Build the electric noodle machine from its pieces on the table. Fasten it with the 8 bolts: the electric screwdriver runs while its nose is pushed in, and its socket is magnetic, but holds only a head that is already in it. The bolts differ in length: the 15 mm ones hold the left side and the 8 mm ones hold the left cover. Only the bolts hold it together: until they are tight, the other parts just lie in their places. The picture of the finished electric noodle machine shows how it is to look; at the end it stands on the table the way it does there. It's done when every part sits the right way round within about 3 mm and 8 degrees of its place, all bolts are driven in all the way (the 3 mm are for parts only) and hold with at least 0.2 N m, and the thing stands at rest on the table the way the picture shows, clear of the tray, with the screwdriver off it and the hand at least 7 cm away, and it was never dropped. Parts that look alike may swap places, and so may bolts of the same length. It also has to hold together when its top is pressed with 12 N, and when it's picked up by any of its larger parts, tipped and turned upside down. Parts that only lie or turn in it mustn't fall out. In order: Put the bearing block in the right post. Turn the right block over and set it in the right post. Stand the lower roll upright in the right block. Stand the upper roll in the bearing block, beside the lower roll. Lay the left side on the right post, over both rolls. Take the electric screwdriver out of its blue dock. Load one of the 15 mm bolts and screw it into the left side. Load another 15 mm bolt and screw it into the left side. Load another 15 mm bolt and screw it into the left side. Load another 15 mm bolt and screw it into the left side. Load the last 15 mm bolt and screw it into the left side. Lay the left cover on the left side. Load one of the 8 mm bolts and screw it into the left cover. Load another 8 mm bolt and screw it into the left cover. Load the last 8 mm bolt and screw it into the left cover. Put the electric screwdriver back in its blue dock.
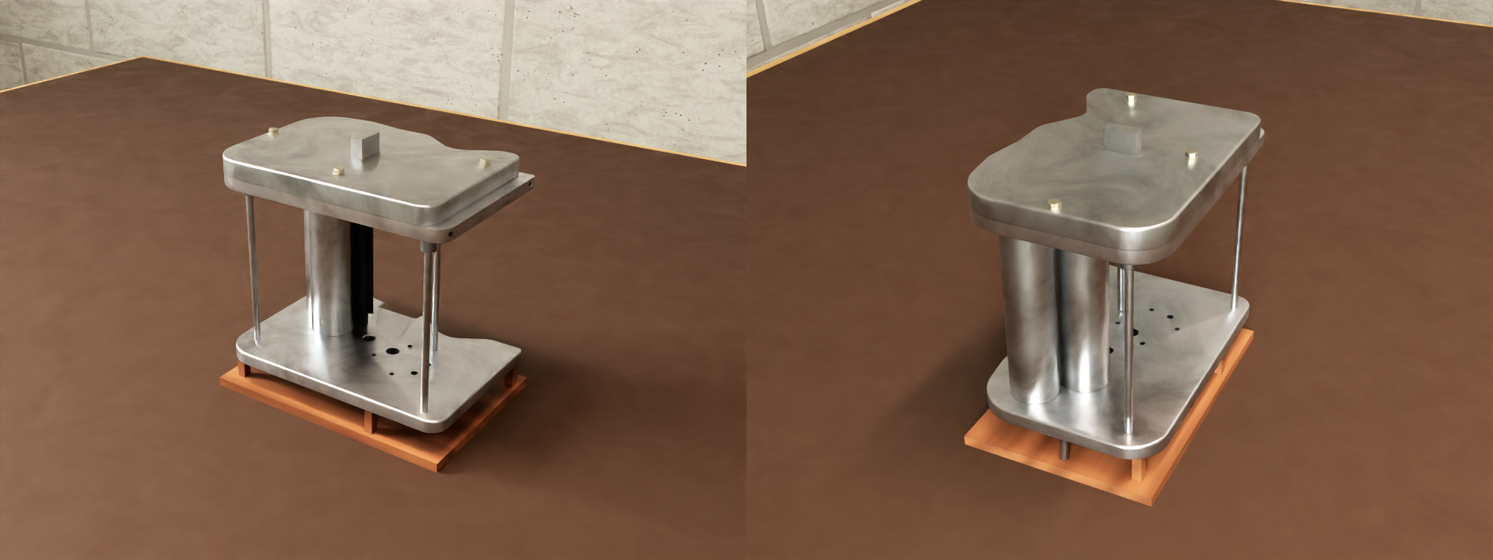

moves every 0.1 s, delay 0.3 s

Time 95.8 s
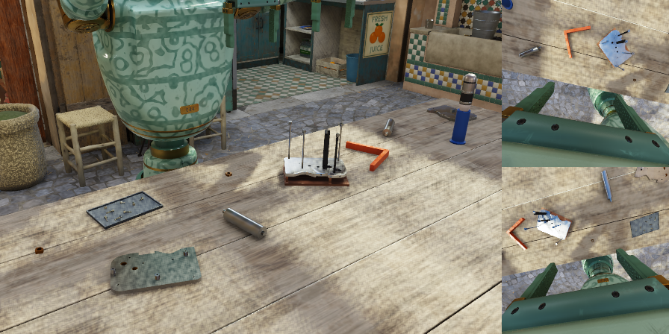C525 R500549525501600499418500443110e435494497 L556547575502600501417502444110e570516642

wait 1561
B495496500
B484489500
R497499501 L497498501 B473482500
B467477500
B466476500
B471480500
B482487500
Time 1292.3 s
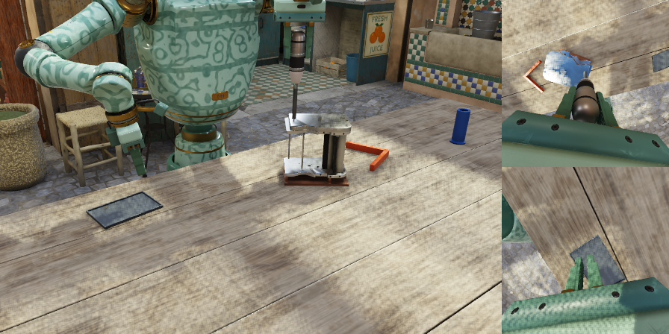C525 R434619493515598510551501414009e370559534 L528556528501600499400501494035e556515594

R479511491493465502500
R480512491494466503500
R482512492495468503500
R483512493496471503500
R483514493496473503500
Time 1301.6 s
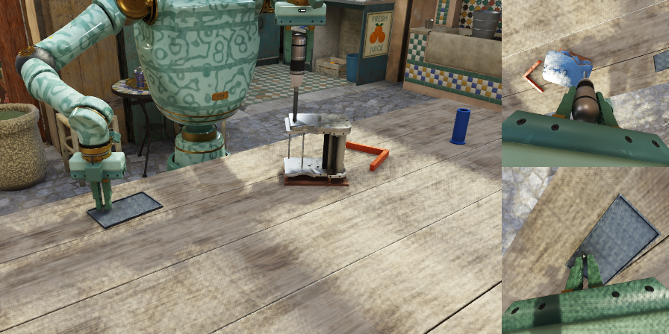C525 R417635486500600501600500501009e368564539 L529559529501600499400501493035e557516595

hold
hold
hold
hold
L499499500
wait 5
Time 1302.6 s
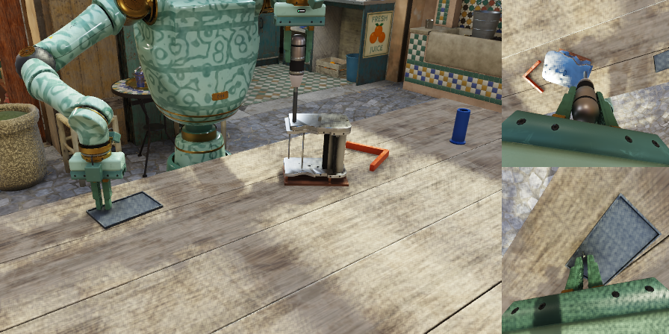C525 R417635486500600501600500501009e368564539 L528559528501600499400501494035e557516595

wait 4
L500499501
L500501501
L500504501
L500506501
hold
L500503500501500500500
hold
hold
hold
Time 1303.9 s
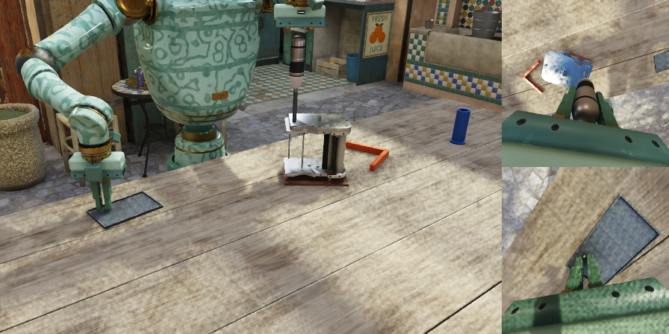C525 R417635486500600501600500501009e368564539 L528560529501600499400501493035e557517595

hold
L500504501
hold
hold
hold
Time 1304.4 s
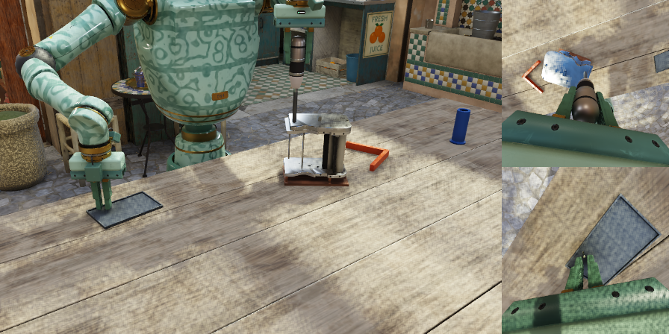C525 R417635486500600501600500501009e368564539 L528560529502600499400501493035e557517595

L500504500
hold
hold
hold
L500504501
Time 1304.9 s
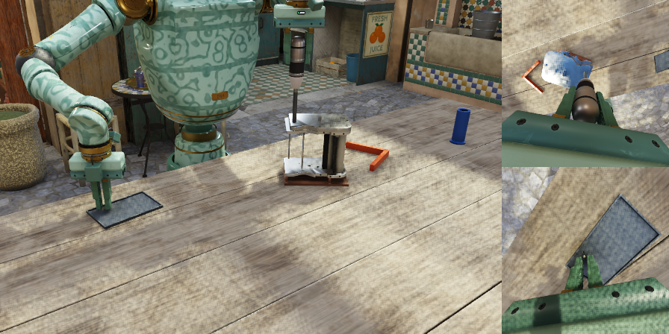C525 R417635486500600501600500501009e368564539 L528560529502600499400502493035e557517595

hold
hold
hold
hold
hold
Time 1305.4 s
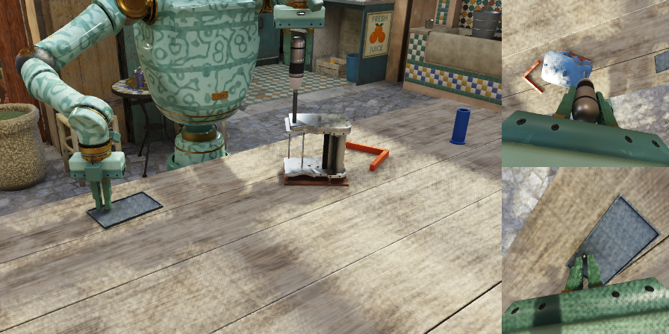C525 R417635486500600501600500501009e368564539 L528560529502600499400502493035e557517595

L500504501
hold
hold
L501504500
hold
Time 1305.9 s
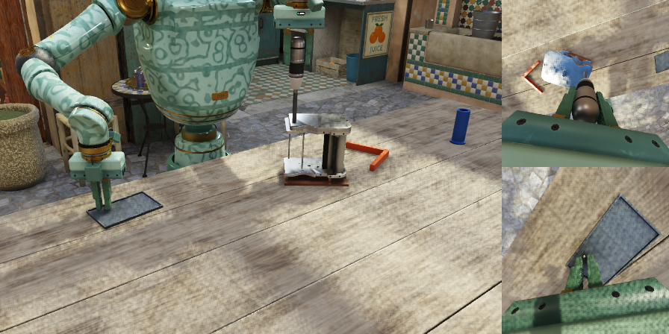C525 R417635486500600501600500501009e368564539 L528560529502600499400502493035e557517595

hold
hold
L500504501
hold
hold
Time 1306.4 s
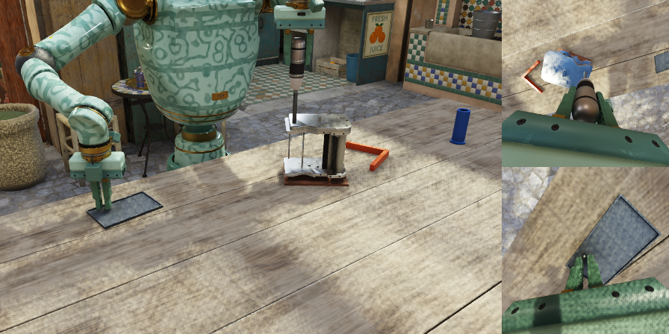C525 R417635486500600501600500501009e368564539 L528560528501600499400501492035e557517595

hold
hold
hold
hold
hold
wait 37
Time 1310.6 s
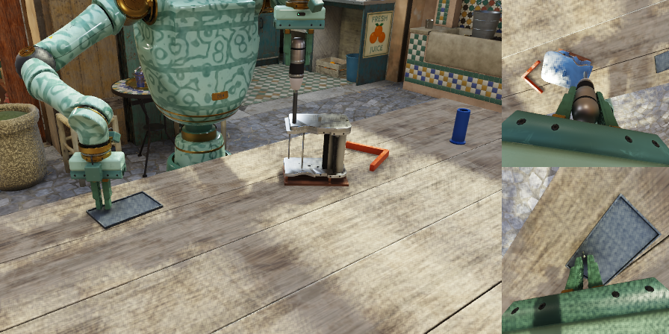C525 R417635486500600501600500501009e368564539 L528561529502600499400501493035e557518595

hold
R500501501
R500503501500499500500
R500504501
R499504501
R499503501
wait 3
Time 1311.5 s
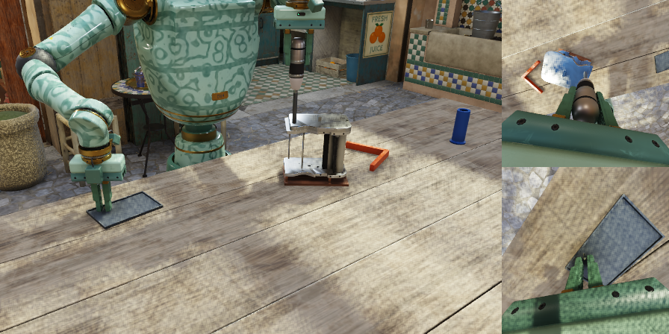C525 R417637486500600501600500502009e368564539 L528561529502600499400501493035e557518595

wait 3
R501500500500500500497
hold
hold
R500500500
R500498499
R501494498500500500497
R503493495
R506496491
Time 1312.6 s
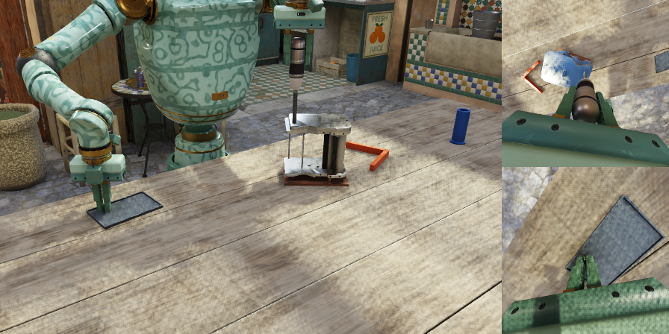C525 R417637486500600501600500502006e368564539 L528561529502600499400501493035e557518595

R508500490
R506502493
R504503496
R502504498
R500504499500500500504
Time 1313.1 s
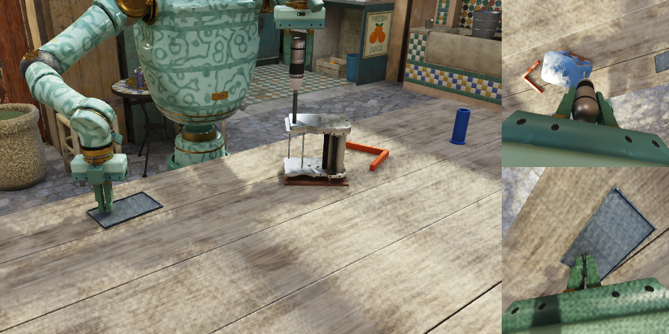C525 R420636482500600502600500502006e372566537 L528561529501600499400501493035e557517595

R500502500
hold
hold
hold
hold
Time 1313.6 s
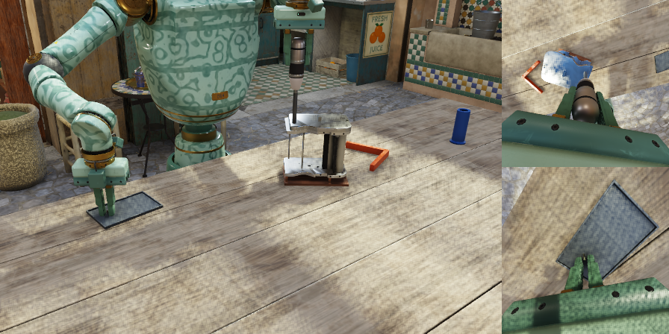C525 R420637482500600502600500502010e373567537 L528561529501600499400501493035e557518595

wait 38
R500496500
R500492501
R500492504502500500500
R500495508504501501503
R500498509505501501500
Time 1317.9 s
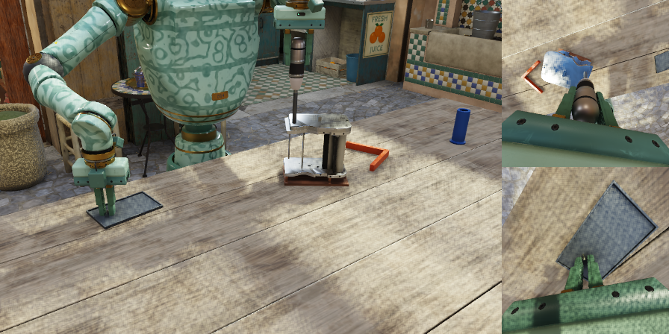C525 R420635482500600502600500502010e373567537 L528561529501600499400501493035e557518595

R499500508505501500496
R499501506504501500500
R500501505
R501501503501500500500
R500500502501500500500
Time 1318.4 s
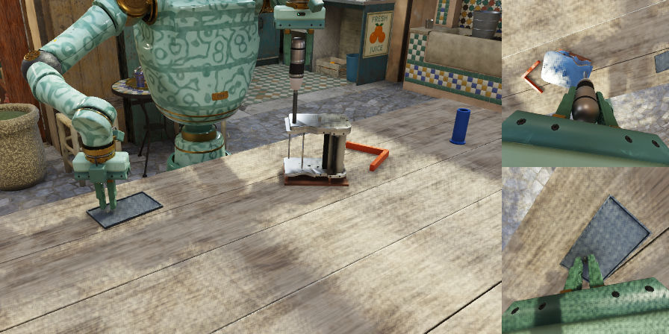C525 R420634486500600509600500501007e372566536 L528561529502600499400501493035e557518595

hold
hold
hold
hold
hold
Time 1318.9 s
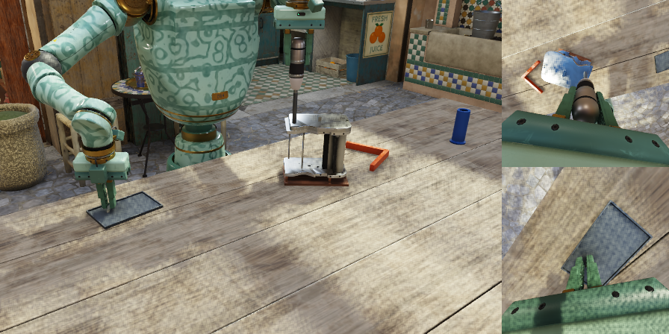C525 R420635487499599510600501500007e372566536 L528561529501600499400501493035e557518595

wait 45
R500501500
R500503500500501500500
R500504501
R500503501
R500503500
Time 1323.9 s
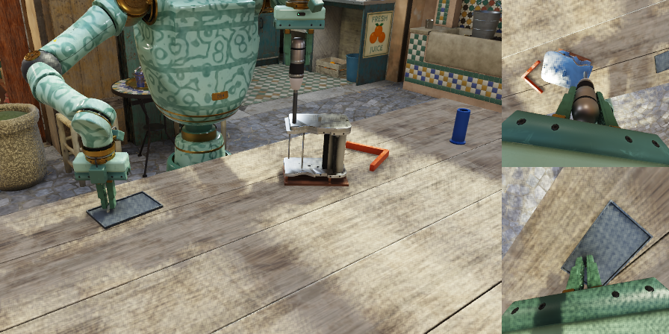C525 R420635487500599510600500500007e373566536 L528561529501600499400501493035e557518595

R499503500
R499502500
hold
R500500500
hold
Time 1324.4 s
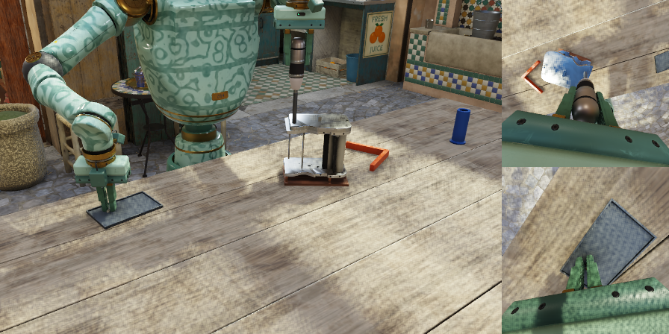C525 R420637487500599510600500500007e373567537 L528561529501600499400501493035e557518595

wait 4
R500500500500500500503
R500500500500500500503
R500500500500500500496
hold
R500500500500500500495
hold
hold
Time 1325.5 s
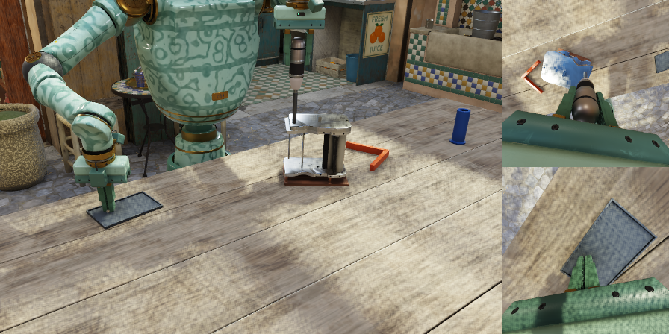C525 R420637487500599510600500500003e373567537 L528561529501600499400501493035e557518595

hold
hold
hold
hold
hold
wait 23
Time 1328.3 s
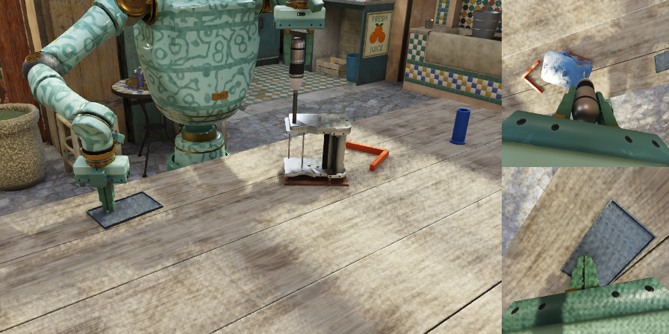C525 R420637487500599510600500500001e373567537 L528561529501600499400501493035e557518595

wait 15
R500495501
R500487501
R505480502500496499500
R514477507500490496500
R524476512500483494500
R532476517500476492500
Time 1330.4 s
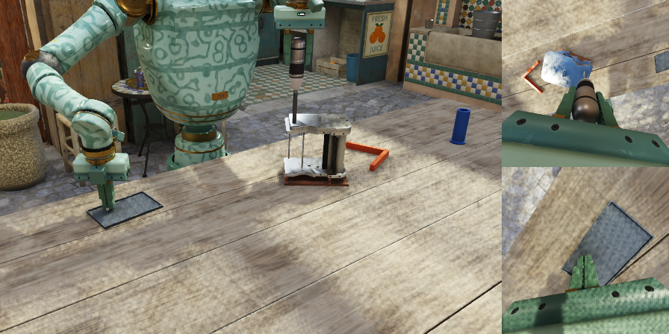C525 R420633487500599510600500500001e371564536 L528561529502600499400501493035e557518595

R540476521499471491500
R545477523497468489500
R546478524496467489500
R545478525496467489500
R545477524495467489500 L500500500
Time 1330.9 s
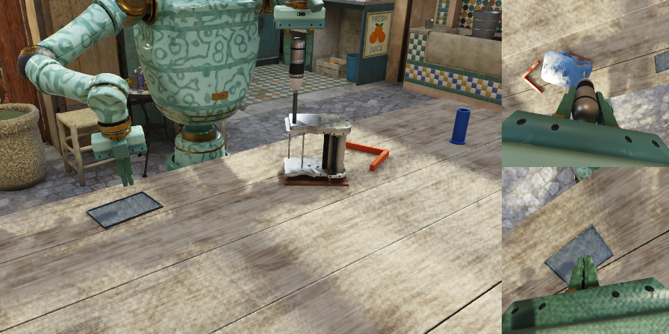C525 R436620496508599510591488540001e373563535 L528561529502600499400501493035e557518595

R544476523494467488500 L500494500
R545475523492467488500 L498489501500502503500
R545474524491467489500e526514494 L495487501498506507500
R545474524490468489500 L491489501495512514500
R544475522490470489500 L489497500493517520500
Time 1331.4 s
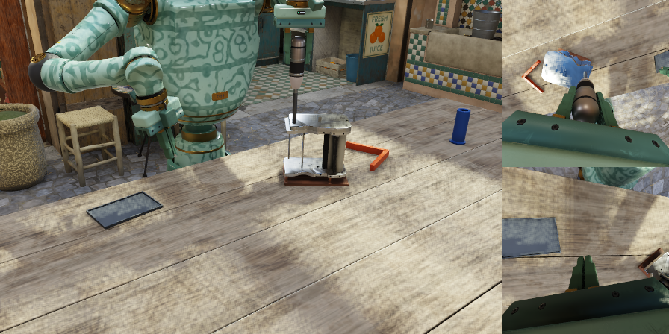C525 R460608509523597509547481586001e381568532 L528559528501600500400501494035e557516595

R538479518491475491500 L490502499490520524500
R528484514493481493500 L491504499488520525500
R518489510495487495500 L490505500486519524500
R511493507497492497500 L490505500485518523500
R507497504498496498500 L491505499486515520500
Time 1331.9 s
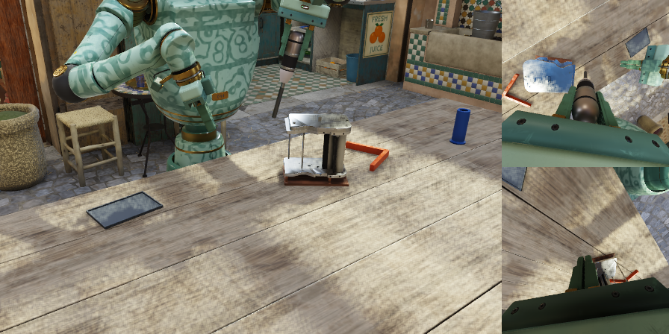C525 R481596520535593507494494600001e396573528 L524557528468594492407470523035e565529599

R504498503499498499500 L492505499489511515500
R502499502500499499500 L493505499492506509500
R500499501500499499500 L493504499495503505500
L494504500
L495503500
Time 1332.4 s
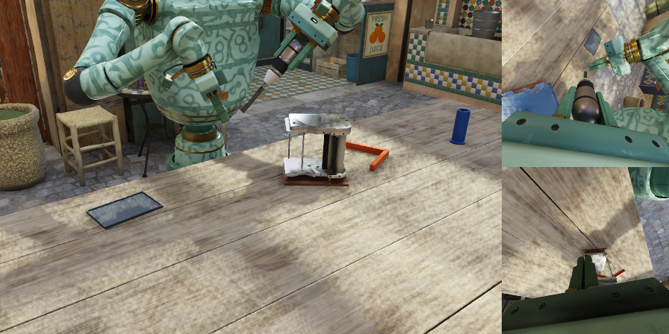C525 R486593523539592507482500598001e400574528 L519560527434574486432450554035e567546602

L497501500
hold
L499499501
hold
hold
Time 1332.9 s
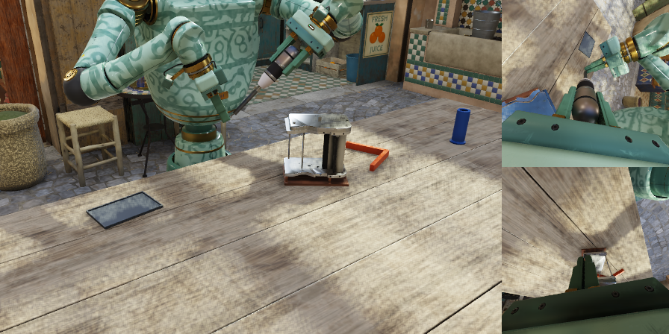C525 R486593523539592508481500598001e399574528 L517562527432572485435450557035e567548602

hold
R500499501
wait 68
R501499501
R502498502
R503497502
R503497502
R502497501
hold
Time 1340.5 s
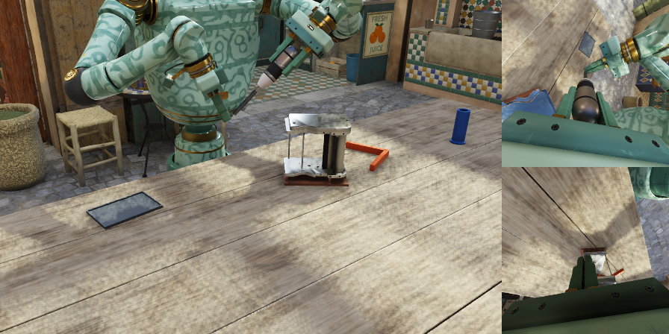C525 R487592523539592508481500598001e400574528 L516562527432572485435450557035e567548602

R501499501
R501499502
hold
R499498502
hold
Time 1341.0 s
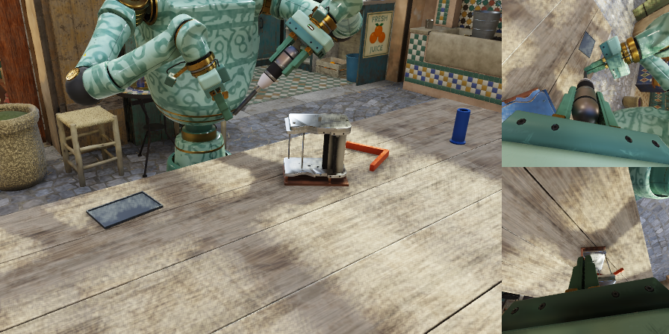C525 R488592523539592508482500598001e401574527 L517562527432572485435450557035e567548602

R499498501
R500498500
R501499499
L500499501500500500500
R501500500 L500499501
R500500501
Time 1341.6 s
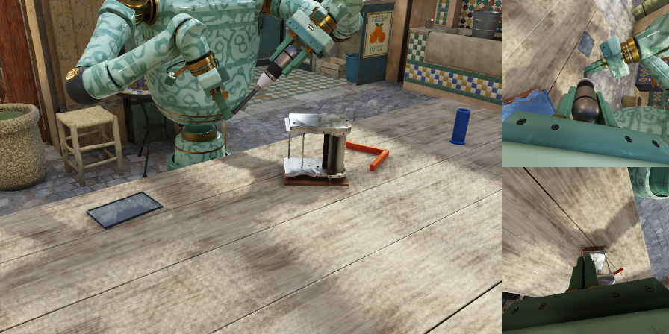C525 R488592523539592508482500598001e401573527 L517562527432571485435450557035e567548602

R500500502 L499499501
R499499502
R499498501
hold
R500499500
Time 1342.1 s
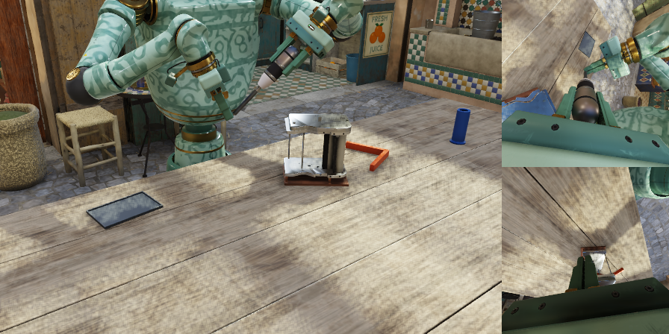C525 R488592523539592508482500598001e401573527 L517562527432572485435450557035e567548602

hold
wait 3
L500499501501499500500
L499499501505495501500
R501498501 L499499501510490502500
L499499501512487503500
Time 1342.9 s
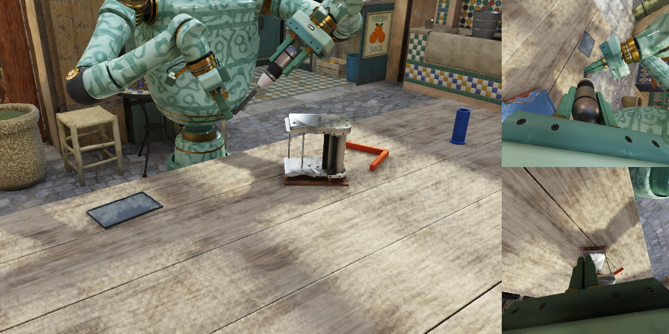C525 R488592523539592508481500598001e401573527 L517562527432572485435449556035e567548602

L499499501513487503500
L499499501513487503500
L499499500513487503500
L499499501513487503500
L499498501513487503500
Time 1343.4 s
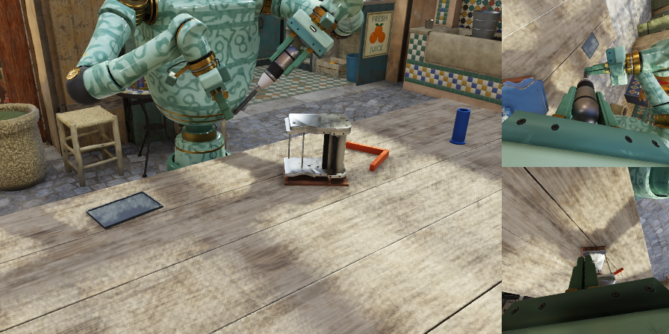C525 R488592523539592508482500598001e401573527 L517562527432572486427437528035e568545603

L499498501513487503500
L499498501513487503500
L499498501513487503500
L499498501513487503500
L500498501512487503500
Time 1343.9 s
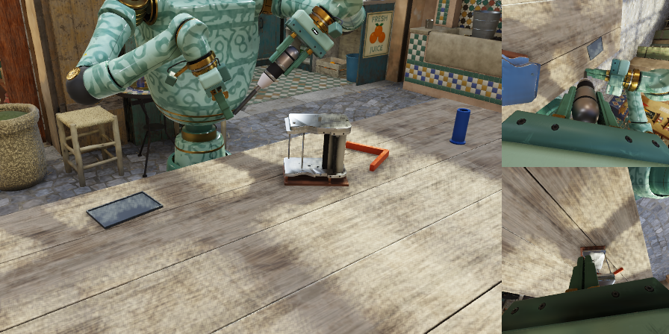C525 R488592523539592508481500598001e401573527 L516562527432572486428431494035e569542603

L500499501512487504500
L500499501513487504500
L499498500513487503500
L499498500513487503500
L499498501512488503500
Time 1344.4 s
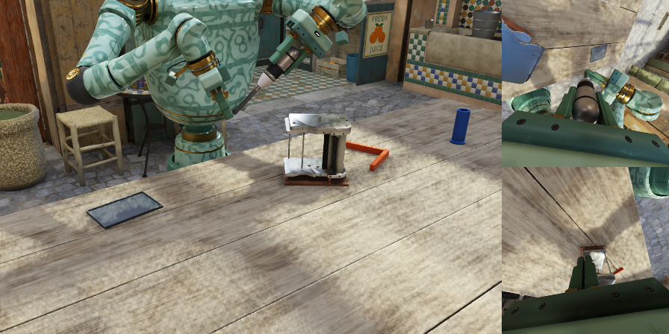C525 R488592523539592508481500598001e401573527 L517562527432572487438434457035e570540604

L500499501507492502500
hold
L500498501500500501500
hold
hold
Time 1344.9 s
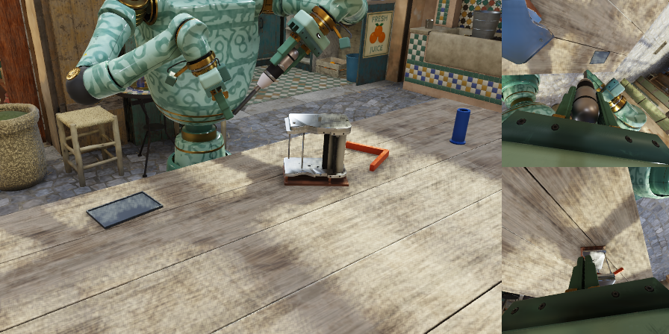C525 R488592523539592508481500598001e401573527 L517562527432572487447440440035e571538604

hold
hold
hold
hold
R499500500
hold
hold
R499500501
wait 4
L500498501
